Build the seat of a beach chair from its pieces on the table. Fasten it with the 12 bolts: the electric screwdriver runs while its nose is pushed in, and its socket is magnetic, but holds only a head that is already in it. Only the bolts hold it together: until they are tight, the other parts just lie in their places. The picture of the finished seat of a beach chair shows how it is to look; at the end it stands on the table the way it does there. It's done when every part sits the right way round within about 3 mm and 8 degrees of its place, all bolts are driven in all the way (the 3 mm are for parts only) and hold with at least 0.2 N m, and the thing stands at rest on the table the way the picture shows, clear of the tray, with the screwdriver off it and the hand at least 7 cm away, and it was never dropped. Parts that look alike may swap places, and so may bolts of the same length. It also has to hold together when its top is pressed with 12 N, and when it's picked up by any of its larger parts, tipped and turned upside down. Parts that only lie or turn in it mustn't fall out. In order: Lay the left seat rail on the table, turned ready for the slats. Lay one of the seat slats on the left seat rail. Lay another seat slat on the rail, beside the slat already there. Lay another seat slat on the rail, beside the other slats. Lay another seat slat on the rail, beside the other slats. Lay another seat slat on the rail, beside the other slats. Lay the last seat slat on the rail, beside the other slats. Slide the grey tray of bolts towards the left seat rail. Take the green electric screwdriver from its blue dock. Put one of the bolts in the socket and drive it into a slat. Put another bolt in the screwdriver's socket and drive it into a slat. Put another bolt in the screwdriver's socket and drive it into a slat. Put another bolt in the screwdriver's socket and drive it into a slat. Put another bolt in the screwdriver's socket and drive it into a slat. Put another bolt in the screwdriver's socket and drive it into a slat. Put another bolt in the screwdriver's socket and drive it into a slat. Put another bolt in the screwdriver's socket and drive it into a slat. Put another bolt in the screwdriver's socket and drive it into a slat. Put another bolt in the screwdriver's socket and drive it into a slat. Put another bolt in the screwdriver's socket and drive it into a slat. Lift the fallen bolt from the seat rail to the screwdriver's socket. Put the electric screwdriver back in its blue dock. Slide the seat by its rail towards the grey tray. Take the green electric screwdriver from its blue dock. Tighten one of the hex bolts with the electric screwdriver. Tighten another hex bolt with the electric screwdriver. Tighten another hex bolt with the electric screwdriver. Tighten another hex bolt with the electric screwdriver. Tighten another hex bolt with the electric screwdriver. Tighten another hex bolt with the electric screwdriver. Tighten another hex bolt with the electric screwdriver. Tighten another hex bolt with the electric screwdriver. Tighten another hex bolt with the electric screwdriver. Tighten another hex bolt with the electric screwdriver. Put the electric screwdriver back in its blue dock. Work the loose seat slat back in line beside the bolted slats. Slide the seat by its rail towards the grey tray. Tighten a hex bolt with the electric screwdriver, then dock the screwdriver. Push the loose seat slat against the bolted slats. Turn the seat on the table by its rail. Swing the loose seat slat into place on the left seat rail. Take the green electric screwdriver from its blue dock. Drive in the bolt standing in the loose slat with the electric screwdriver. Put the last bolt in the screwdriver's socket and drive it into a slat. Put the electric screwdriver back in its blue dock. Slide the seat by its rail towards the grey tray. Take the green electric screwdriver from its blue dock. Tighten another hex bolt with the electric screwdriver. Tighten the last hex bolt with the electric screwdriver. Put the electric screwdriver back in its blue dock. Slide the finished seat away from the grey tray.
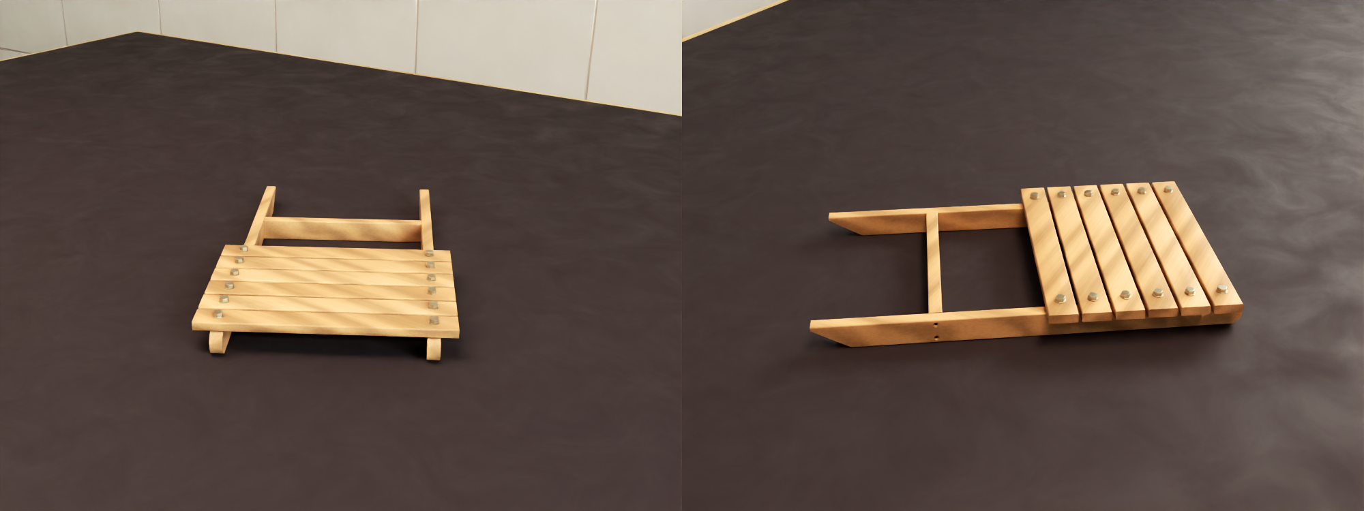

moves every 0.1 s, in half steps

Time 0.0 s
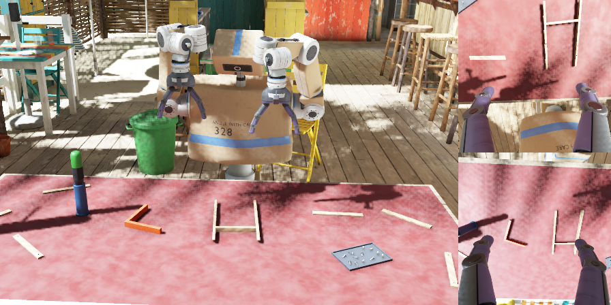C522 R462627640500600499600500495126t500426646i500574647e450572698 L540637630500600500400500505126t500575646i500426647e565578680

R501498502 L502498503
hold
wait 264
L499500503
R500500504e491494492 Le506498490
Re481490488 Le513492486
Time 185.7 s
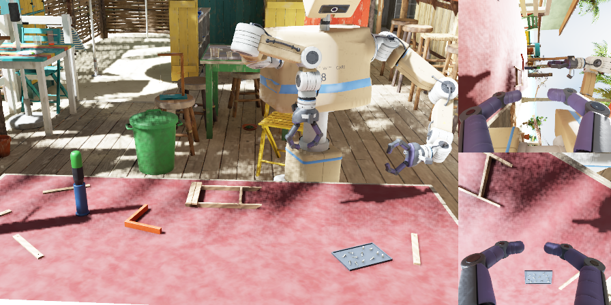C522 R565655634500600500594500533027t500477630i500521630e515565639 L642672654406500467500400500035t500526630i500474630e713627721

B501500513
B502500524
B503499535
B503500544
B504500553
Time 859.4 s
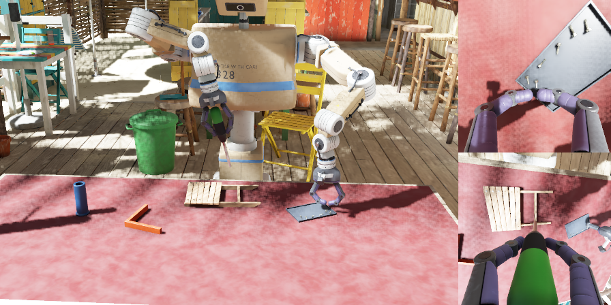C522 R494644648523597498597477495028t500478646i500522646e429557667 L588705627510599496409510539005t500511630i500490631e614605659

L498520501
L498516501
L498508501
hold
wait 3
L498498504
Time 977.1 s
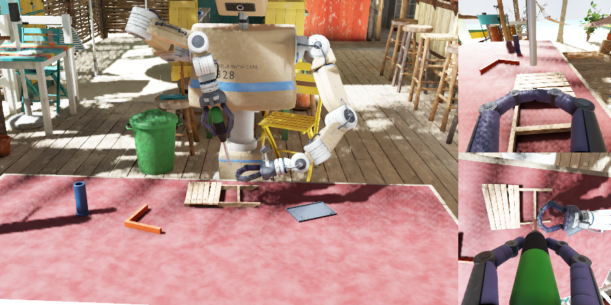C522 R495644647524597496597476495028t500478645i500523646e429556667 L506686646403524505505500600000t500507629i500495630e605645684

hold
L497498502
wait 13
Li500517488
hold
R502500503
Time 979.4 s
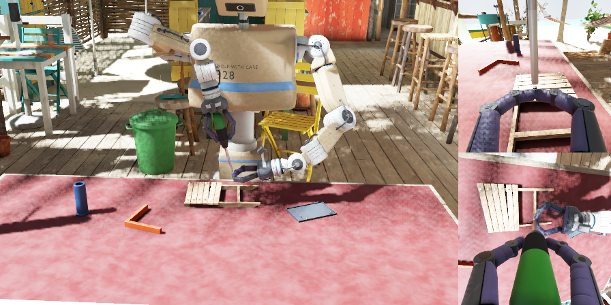C522 R496650648524597496597476495028t500478645i500523646e431560665 L504687646403524505505500600000t500507629i500495630e604645683

L499496503
hold
R501496502
hold
hold
Lt500490494
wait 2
Li500517487
hold
R499498503
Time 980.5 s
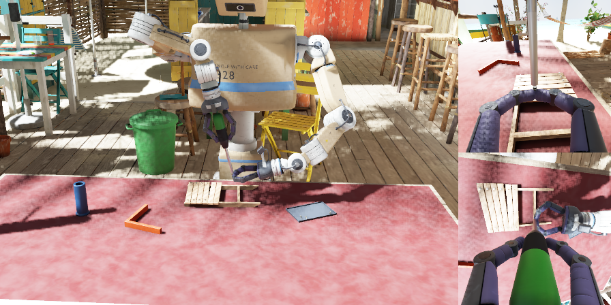C522 R496650647524597496597476495028t500478645i500523646e431560665 L504686646403524505505500600000t500507630i500495631e604645683

R501500502
R501502502
R500500504
R500500504
R500500504
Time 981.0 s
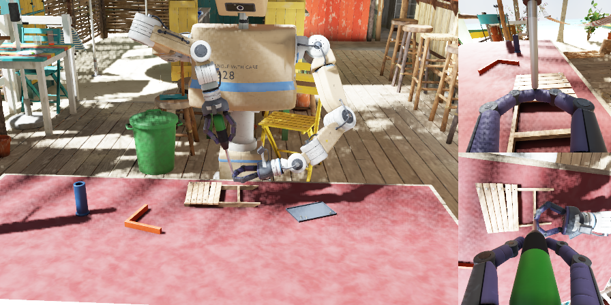C522 R497651648524597496597476495028t500478645i500523646e432561664 L504686646403524505505500600000t500507630i500495631e604645683

R499502503
R499502503
R501502502
R501502502
R501504502
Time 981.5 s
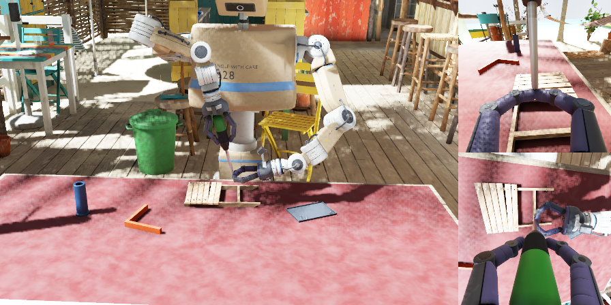C522 R497651647524597496597476495028t500478645i500523646e432561664 L504687646403525504505500600000t500507630i500494631e604645683

R500506504
R500506504
hold
hold
R501502502
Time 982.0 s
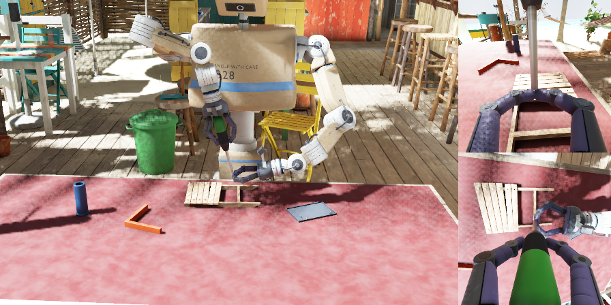C522 R497652648524597496597476495028t500478645i500523646e432562664 L504687646403524505505500600000t500507630i500494631e604645683

hold
hold
R499500505
R498496504
Re501494502
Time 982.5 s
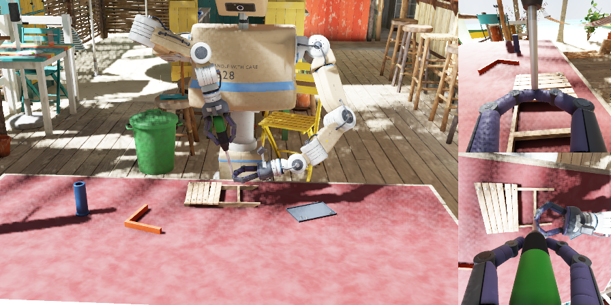C522 R497652648524597496597476495028t500478645i500523646e432562664 L504687646403524505505500600000t500507630i500494631e604645683

R499496503
hold
hold
Li500517486
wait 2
Lt500492494i500516488
Lt500494496i500513490
Lt500495497i500511492
Lt500496497i500509493
Lt500497498i500508494
Li500507494
Lt500498499i500506495
Li500505496
R499496503
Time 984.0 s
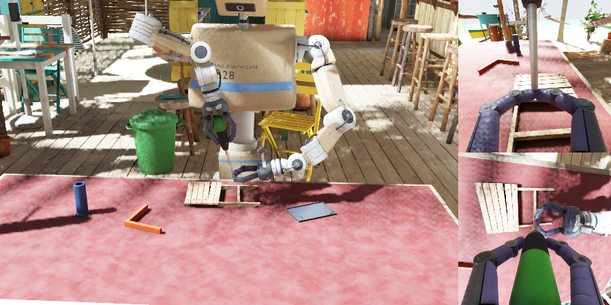C522 R497652648524597496597476495028t500478645i500523646e432560664 L504687646403524505505500600000t500508630i500494631e604645683

R497492502 Lt500499499
R497488502
R498486501
R498488501 Li500504497
hold
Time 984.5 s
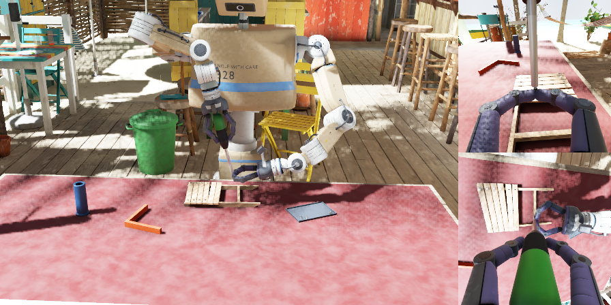C522 R496650647524597496597476495028t500478645i500523646e431560665 L504686646403524505505500600000t500508630i500495630e604645683

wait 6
Lt500496498i500507495
hold
Lt500495498i500508494
hold
hold
Lt500496498
hold
hold
R497484502
R492468502
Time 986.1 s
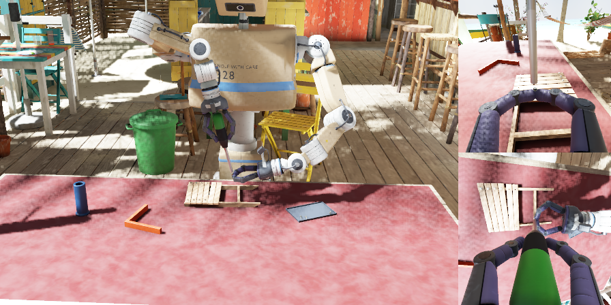C522 R496649647524597496597476495028t500478645i500523646e431559665 L504686646403524505505500600000t500508630i500494630e604645683

R490462503
R492468502
R495480503
hold
hold
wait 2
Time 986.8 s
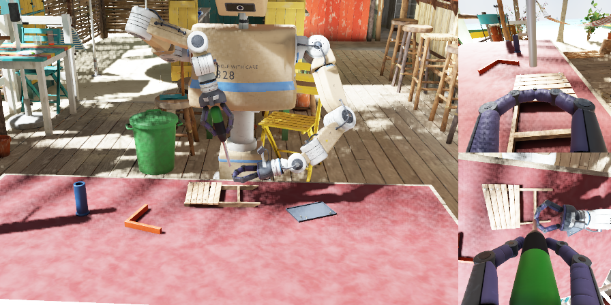C522 R494643647524597496597476495028t500478645i500523646e429556667 L504686646403524505505500600000t500508630i500494630e604645683

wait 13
R501508502
R506522503
R507528505
R506524503
R504512502
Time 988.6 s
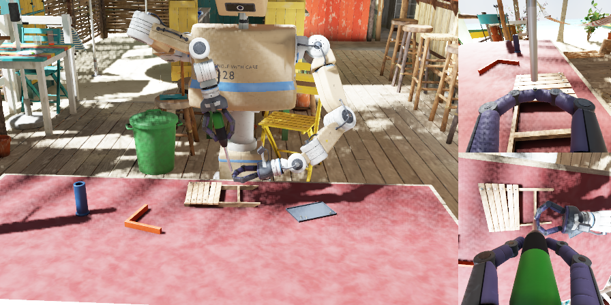C522 R496649647524597496597476495028t500478645i500523646e431559665 L504686646403524505505500600000t500508630i500494630e604645683

hold
R499496503
hold
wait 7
R499498503
R499500503
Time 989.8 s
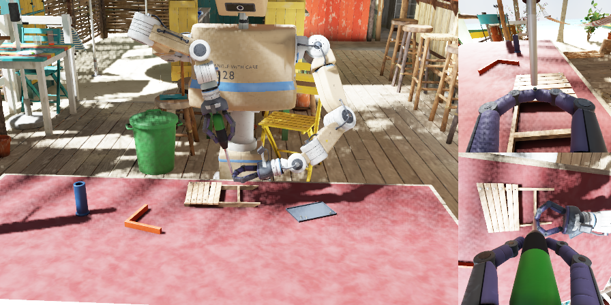C522 R496650647524597496597476495028t500478645i500523646e431560665 L504686646403524505505500600000t500508630i500494630e604645683

R502502503
R502502503
R502502503
R502502503
R502502503
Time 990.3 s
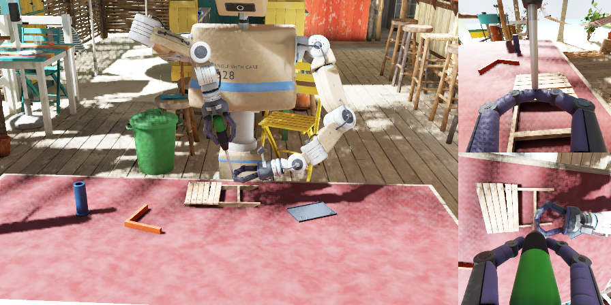C522 R497652648524597496597476495028t500478645i500523646e432561664 L504687646403525504505500600000t500508630i500494630e604645683

R499502503
R499502503
R499504503
R502504503
R502504503
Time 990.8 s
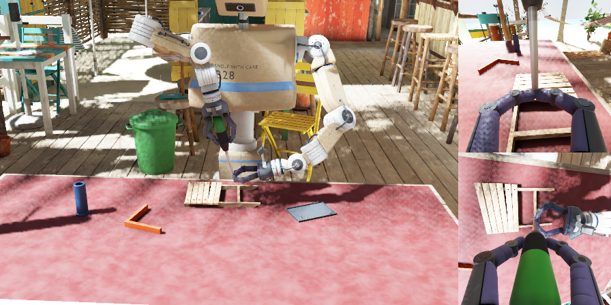C522 R497652648524597496597476495028t500478645i500523646e432562664 L504687646403525505505500600000t500508630i500494630e604645683

hold
R499502503
R499502503
hold
R499500503
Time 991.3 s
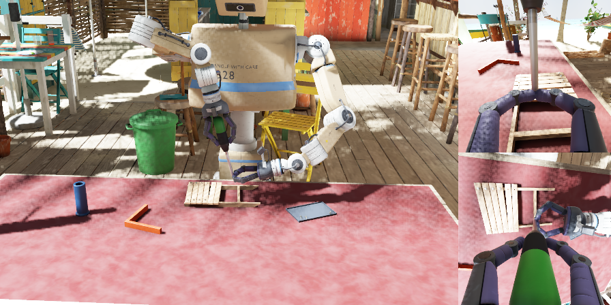C522 R497653648524597496597476495028t500478645i500523646e432562664 L504687646403524505505500600000t500508630i500494630e604645683

R499496503
R498494504
R498494504
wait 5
R499496503
Li500508495
R499494503 Lt500498499i500504498
Lt500501500i500499500
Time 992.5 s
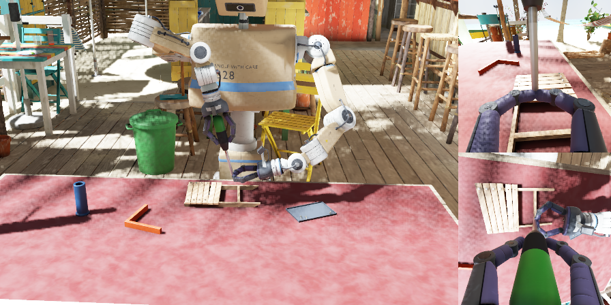C522 R496652648524597496597476495028t500478645i500523646e431561664 L504686646403524505505500600000t500508630i500494630e604645683

R499494503 Lt500503500i500497500
R499492503 Lt500505500i500495500
R491490508501500502500e499488505 Lt500507500i500492500
R475488517500500504500 Lt500504500
R466494538500500512500 L511496503
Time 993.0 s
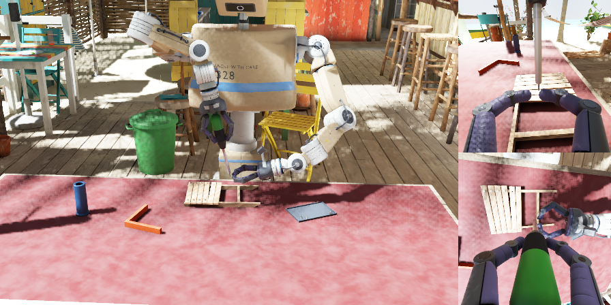C522 R493651650522598496597478495028t500478645i500523646e430559665 L504686646403524505505500600011t500514630i500487630e604645683

R466504561501500518500 L530492504500498496500
R474516575501500522500 L540504509500498493500
R480524577501500522500 L537522520499496491500
R487530565500498521500 L524536525498496489500
R490534547502498515500 L510540525499496491500
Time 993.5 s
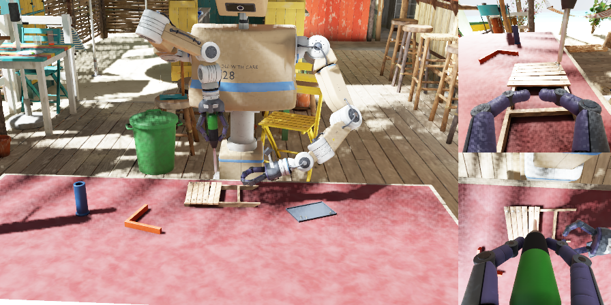C522 R487657667504600496600496495028t500478645i500523646e438558665 L512692650405531501502500600012t500514630i500486630e611645688

R494532526502500511500e538516490 L500534521500498493500
R497530511501500506500 L497526518500498496500
R499518503500500504500 L498516513
R499506503
hold
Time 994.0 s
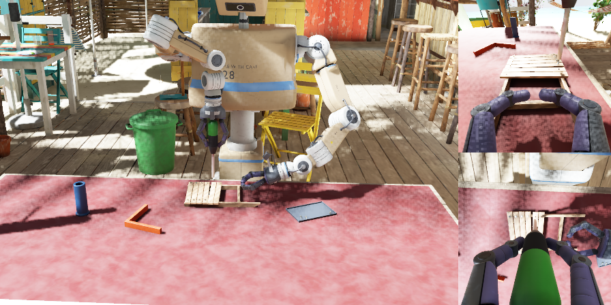C522 R487663669499600497600501495028t500478645i500523646e445562663 L512697653406534500501500600012t500514630i500486630e610647691

L499496503501500497500
hold
hold
hold
hold
hold
L498498501
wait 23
R500502504
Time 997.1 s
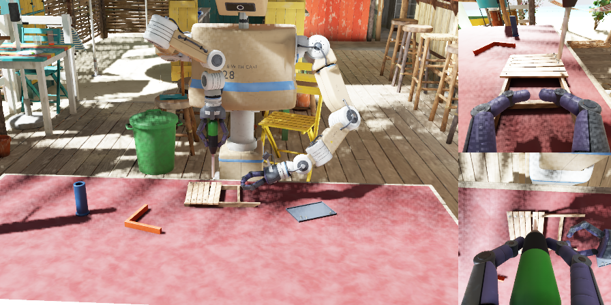C522 R487663669499600497600500495028t500478645i500523646e445562663 L512697652406535501500500600012t500514630i500486630e610647691

R502510511
R502512511
R501508509
R500504504
hold
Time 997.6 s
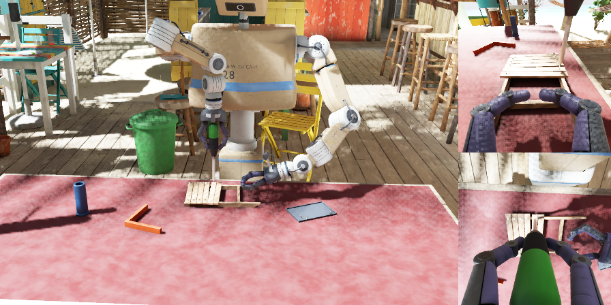C522 R488666670499600497600501495028t500478645i500523646e446564662 L512697652406535501501500600012t500514630i500486630e610647691

R498498501
hold
hold
hold
hold
hold
hold
hold
Ri500461479
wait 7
R500496504
hold
R499498503
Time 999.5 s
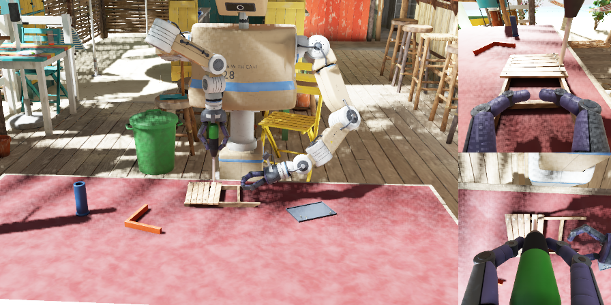C522 R488667670499600497600500495028t500478645i500523646e447565662 L512697652406535501500500600012t500514630i500486630e610647691

R498500501
R499500503
R499500503
hold
hold
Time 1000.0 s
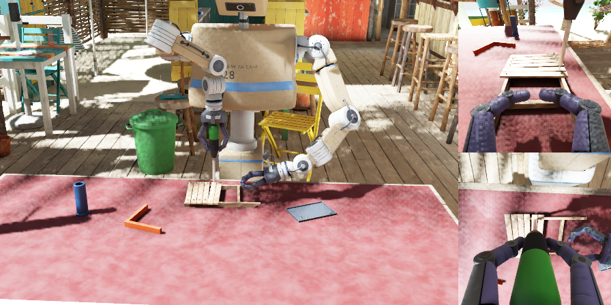C522 R488668670499600497600500495028t500478645i500523646e447565661 L512697652406535501500500600012t500514630i500486630e610647691

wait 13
R499496503
R499494503
hold
hold
hold
R497496502
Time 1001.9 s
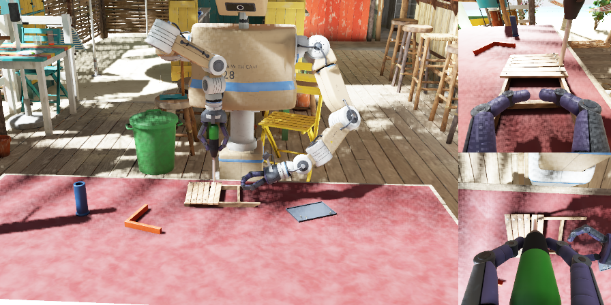C522 R488667670499600497600500495028t500478645i500523646e447565661 L512697652406535501501500600012t500514630i500486630e610647691

R497500502
hold
hold
hold
R499496503
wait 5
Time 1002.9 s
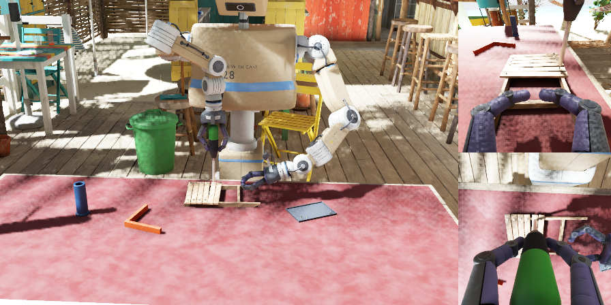C522 R487668670499600497600501495028t500478645i500523646e447566661 L512697652406535501501500600012t500514630i500486630e610647691

hold
hold
hold
hold
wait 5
R497496502
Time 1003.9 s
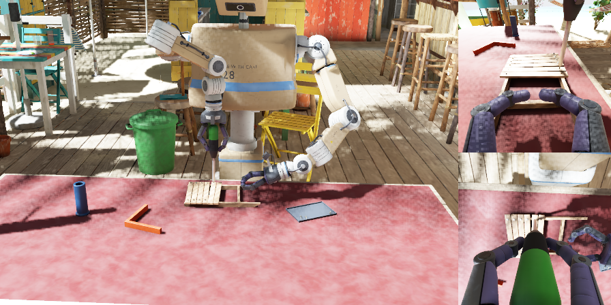C522 R487668670499600497600500495028t500478645i500523646e447566661 L512697652406535501500500600012t500514630i500486630e610647691

R495496503
hold
R496496505
R496496505
R496498505
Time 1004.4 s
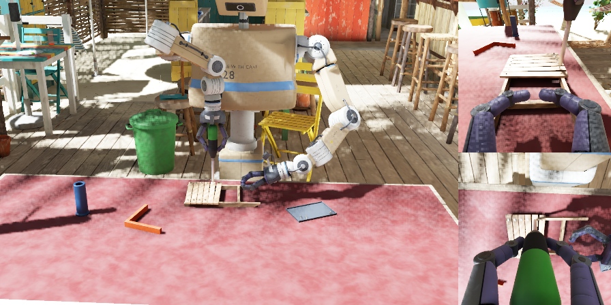C522 R487668670499600497600500495028t500478645i500523646e446566661 L512697652406535501500500600012t500514630i500486630e610647691

R498500504
R499500503
hold
R499500503
R498500501
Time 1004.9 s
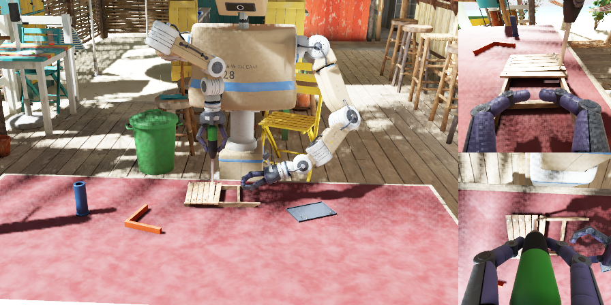C522 R486669671499600497600501495028t500478645i500523646e446567661 L512697652406535501500500600012t500514630i500486630e610647691

R498500501
hold
R499496503
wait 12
R499500503
R499504503
R499506503t500526489
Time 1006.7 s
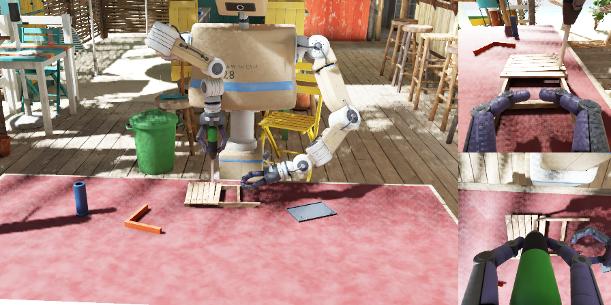C522 R487670671499600497600501495028t500478645i500523646e446567661 L512697652406535501500500600012t500514630i500486630e610647691

hold
R498504504
hold
R498504501
R498504501
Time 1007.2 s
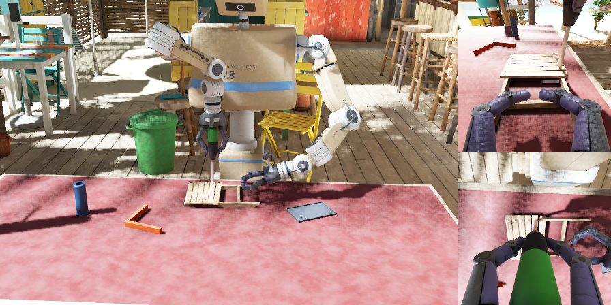C522 R487670670499600497600501495028t500478645i500523646e446568661 L512697652406535501501500600012t500514630i500486630e610647690

hold
R498504504
hold
hold
hold
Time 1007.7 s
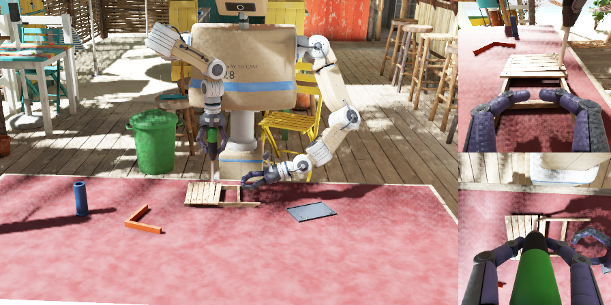C522 R486670670499600497600501495028t500478645i500523646e446568661 L512697652406535501501500600012t500514630i500486630e610647690

hold
hold
hold
R499504503
hold
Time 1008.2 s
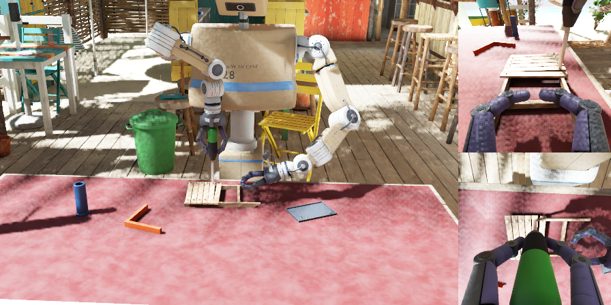C522 R487671671499600497600501495028t500478645i500523646e446568661 L512697652406535501501500600012t500514630i500486630e610647690

hold
hold
hold
hold
hold
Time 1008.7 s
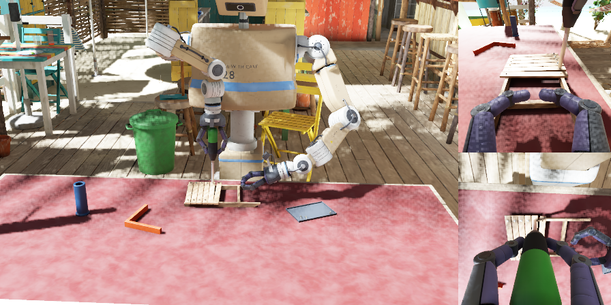C522 R487671670499600497600501495028t500478645i500523646e446568661 L512697652406535501500500600012t500514630i500486630e610647690

hold
hold
R498500504
R498498504
hold
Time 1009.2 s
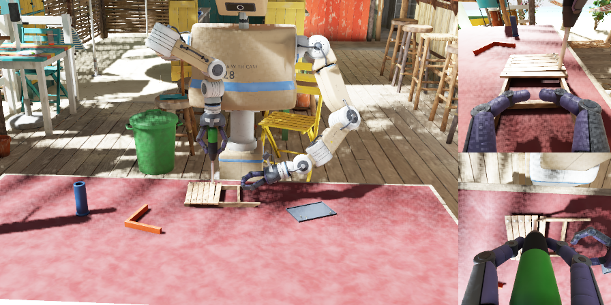C522 R487671671499600497600501495028t500478645i500523646e446568661 L512697652406535501500500600012t500514630i500486630e610647690

R498498501
hold
hold
hold
hold
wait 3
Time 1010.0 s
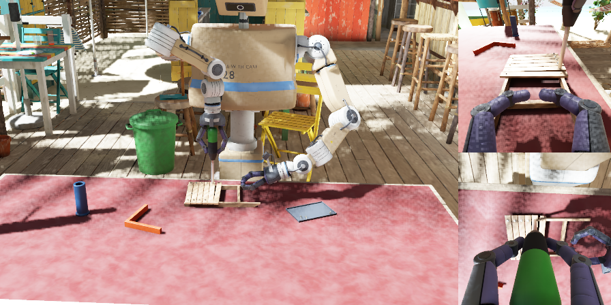C522 R486670670499600497600501495028t500478645i500523646e446568661 L512697652406535501500500600012t500514630i500486630e610647691

hold
hold
hold
hold
hold
hold
hold
hold
hold
Ri500461480
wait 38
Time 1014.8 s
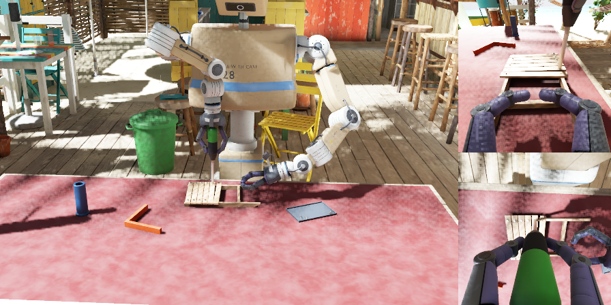C522 R486670670499600497600501495028t500478645i500523646e446568661 L512697652406535501500500600012t500514630i500486630e610647691

hold
Rt500526488
hold
hold
hold
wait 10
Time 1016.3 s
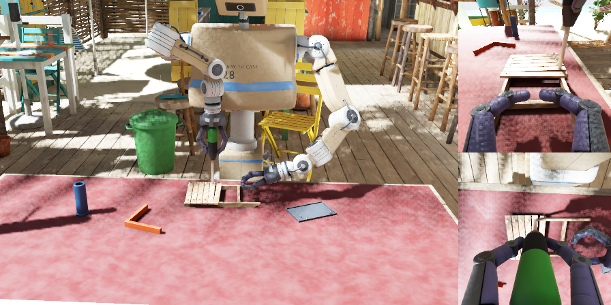C522 R486670670499600497600501495028t500478645i500523646e446568661 L512697652406535501501500600012t500514630i500486630e610647691

hold
hold
hold
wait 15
L503492501
R498498504 L512474497
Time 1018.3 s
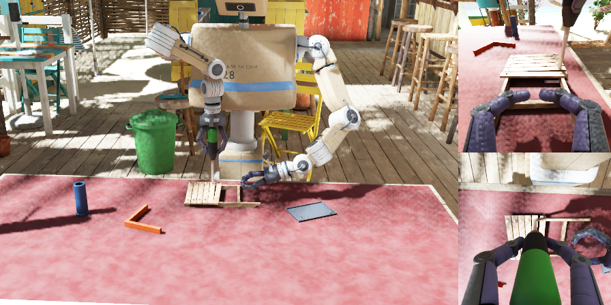C522 R486670670499600497600501495028t500478645i500523646e446568661 L512697652406535501500500600012t500514630i500486630e611647691

R496498500501500497500 L529458490501500497500
R484498488512500489500e441506502 L553450481504498486500
R472500475522500478500 L574450471508496474500
R463502468528500472500 L585462467512494465500
R460506467528500472500 L592474463515492459500
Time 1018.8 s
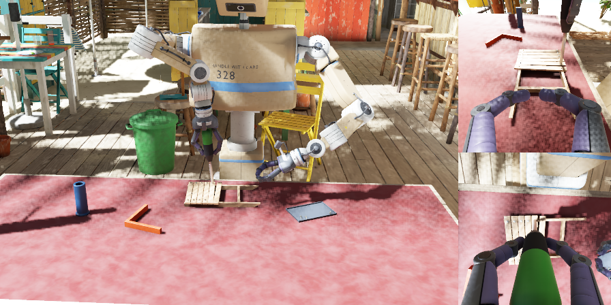C522 R482671666512599510599488494028t500478645i500523646e428571662 L528687646413549500497495600012t500514630i500486630e623639688

R464508470526500473500 L595486464517490453500
R468508472524500474500 L600490461516488447500e519436450
R479502484514500485500 L596494463515486445500
R493494495 L599494463514484444500e499432443
R499484503 L599496468513482442500e495424440
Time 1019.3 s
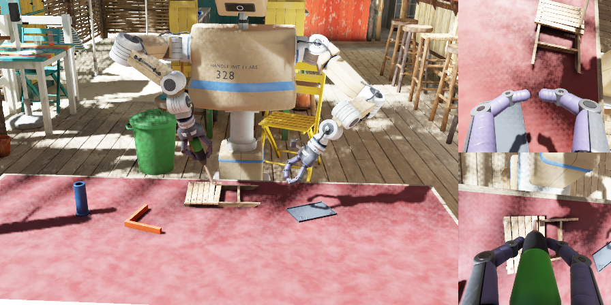C522 R476672661529592526596473491028t500478645i500523646e415577665 L554686636443582500480487597012t500514630i500486630e628623677

R502474503 L599498468511482443500e488422440
R501460502494500501500 L597506464507480445500e479426443
R507446496489502502500 L590516464505482449500e468438449
R523430484483502503500 L584534465503484454500e461454456
R542424473477504504500 L574550471503486461500
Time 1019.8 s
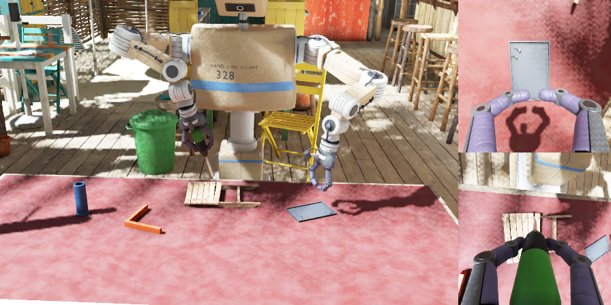C522 R478662659528594519596473492028t500478645i500523646e415569667 L580690627485599500460494591012t500514630i500486630e624607665

R554424466472504504500 L556556477501488469500e454502473
R555432463474504503500e551446500 L535556484500492479500
R548444467479502503500 L520544491
R541454471483502503500 L512534497497500495500
R530468480489502502500 L505516501
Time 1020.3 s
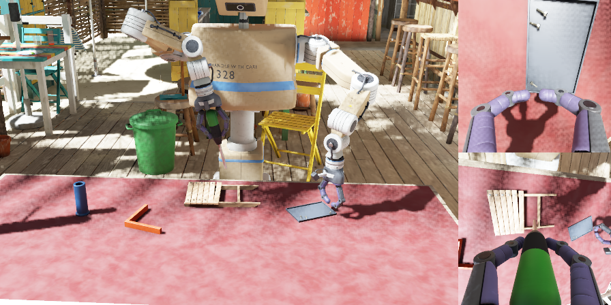C522 R491646649524597498597476495028t500478645i500523646e426556667 L589703623500600500454500589012t500514630i500486630e617609662

R523476487494502501500
R510486494 L497496502500500500500
hold
L499496503
hold
